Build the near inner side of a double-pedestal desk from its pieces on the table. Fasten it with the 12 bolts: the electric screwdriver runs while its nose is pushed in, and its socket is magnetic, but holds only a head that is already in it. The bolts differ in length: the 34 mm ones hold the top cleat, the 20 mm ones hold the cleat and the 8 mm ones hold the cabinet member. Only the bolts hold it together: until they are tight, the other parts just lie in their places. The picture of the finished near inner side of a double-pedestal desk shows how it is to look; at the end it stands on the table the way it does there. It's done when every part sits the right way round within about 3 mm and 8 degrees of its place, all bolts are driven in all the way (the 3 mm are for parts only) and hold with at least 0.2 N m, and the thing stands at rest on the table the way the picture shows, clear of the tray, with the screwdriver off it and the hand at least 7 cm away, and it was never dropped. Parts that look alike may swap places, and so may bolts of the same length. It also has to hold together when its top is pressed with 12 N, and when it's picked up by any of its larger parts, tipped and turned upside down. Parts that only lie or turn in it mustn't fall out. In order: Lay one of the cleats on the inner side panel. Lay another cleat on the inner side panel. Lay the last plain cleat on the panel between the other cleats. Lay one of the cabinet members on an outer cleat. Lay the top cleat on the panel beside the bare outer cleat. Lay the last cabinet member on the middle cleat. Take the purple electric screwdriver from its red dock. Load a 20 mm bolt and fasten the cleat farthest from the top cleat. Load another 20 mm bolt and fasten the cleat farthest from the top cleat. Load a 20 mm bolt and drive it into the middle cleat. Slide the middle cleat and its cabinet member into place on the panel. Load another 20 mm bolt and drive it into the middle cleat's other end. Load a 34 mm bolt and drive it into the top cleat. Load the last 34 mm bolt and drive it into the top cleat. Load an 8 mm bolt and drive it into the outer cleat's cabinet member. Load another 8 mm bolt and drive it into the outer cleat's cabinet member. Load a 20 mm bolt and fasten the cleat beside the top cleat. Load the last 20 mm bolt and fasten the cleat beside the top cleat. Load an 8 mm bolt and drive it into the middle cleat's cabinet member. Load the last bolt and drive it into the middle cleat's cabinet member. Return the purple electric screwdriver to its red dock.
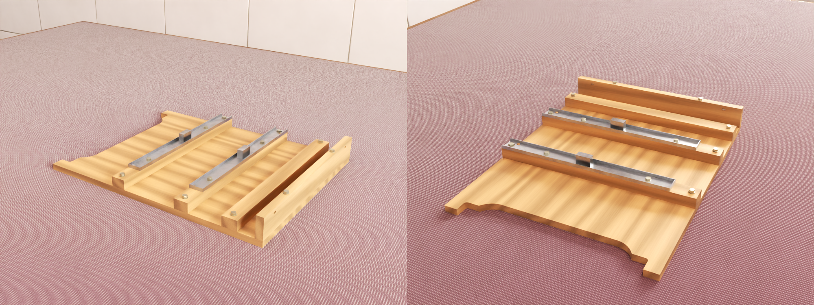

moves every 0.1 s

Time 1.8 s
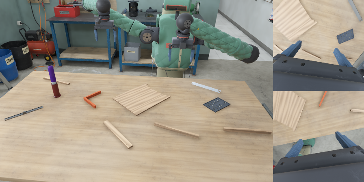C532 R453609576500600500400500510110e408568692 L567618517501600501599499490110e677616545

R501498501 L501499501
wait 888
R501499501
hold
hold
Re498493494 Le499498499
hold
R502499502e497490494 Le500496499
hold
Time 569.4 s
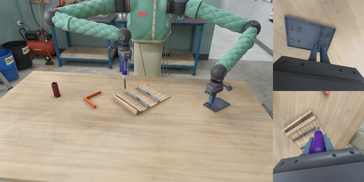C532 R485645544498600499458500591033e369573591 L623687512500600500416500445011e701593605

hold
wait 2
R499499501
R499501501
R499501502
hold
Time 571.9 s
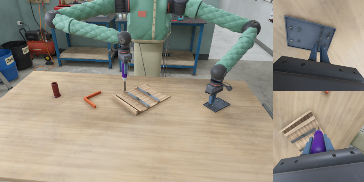C532 R485650544498600499458500591033e370576591 L623687512500600500416500445011e701593604

hold
hold
Re502533504
R499503501
hold
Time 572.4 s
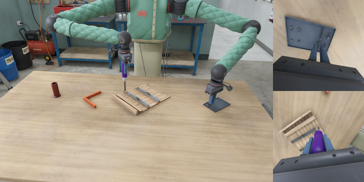C532 R485650544498600499458500591033e369584593 L623687512500600500416500445011e701593604

hold
hold
hold
R499503501
hold
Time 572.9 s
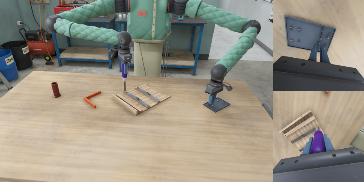C532 R485650544498600499458500591033e369584593 L623687512500600500416500445011e701593604

hold
hold
R499503502
hold
hold
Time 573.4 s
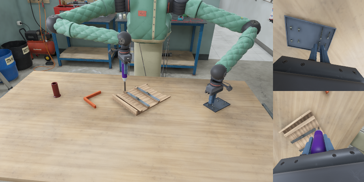C532 R485650545498600499458500591033e369584593 L623687512500600500416500445011e701593604

R499503501
hold
hold
hold
hold
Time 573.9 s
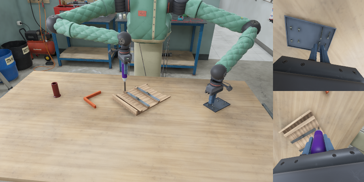C532 R485650544498600499458500591033e369584593 L623687512500600500416500445011e701593604

R499503501
hold
hold
hold
R499503501
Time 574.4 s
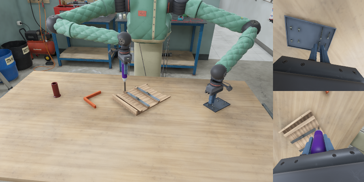C532 R485651544498600499458500591033e369584593 L623687512500600500416500445011e701593604

hold
hold
hold
R499503501
hold
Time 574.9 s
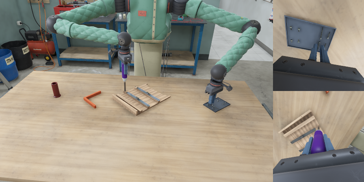C532 R485651544498600499458500591033e370584593 L623687512500600500416500445011e701593604

hold
hold
R499503502
hold
hold
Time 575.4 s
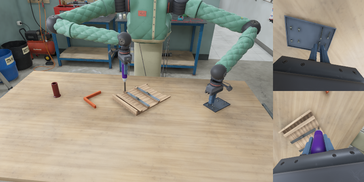C532 R485651545498600499458500591033e369584593 L623687512500600500416500445011e701593604

R499503501
L500499501500499500500
L500501501
L499503501500498500500
L499504501
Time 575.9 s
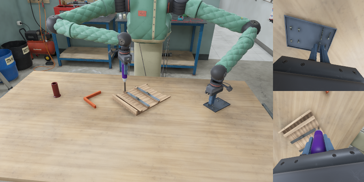C532 R485651544498600499458500591033e370584593 L623688512500600500417500444011e701593604

R499503501 L499504501
L499503501
L499502501
R499503501 L499501501
hold
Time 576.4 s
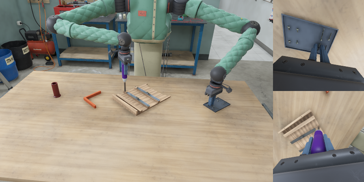C532 R485651544498600499458500591033e370584593 L623690512500600500418500443011e700594604

L499499501500499500497
hold
L499499501500500500497
R499503501 L499499501500500500497
hold
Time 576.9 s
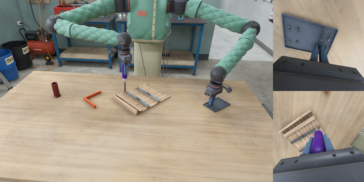C532 R485651544498600499458500591033e370584593 L623690512500600500418500443006e700594604

hold
hold
hold
hold
hold
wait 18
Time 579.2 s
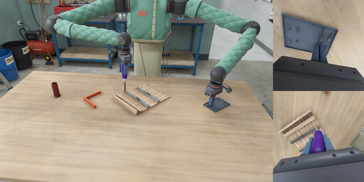C532 R485651544498600499458500591033e370584593 L623690512500600500418500443002e700594604

hold
hold
hold
hold
hold
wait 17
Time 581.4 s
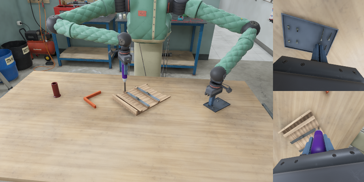C532 R485651544498600499458500591033e370584593 L623690512500600500418500443002e700594604

hold
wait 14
L500496501
R499502501 L499492501499501500500
R499501500500500500500 L495483500497505502500
R500499499501500500500 L489476500494510504500
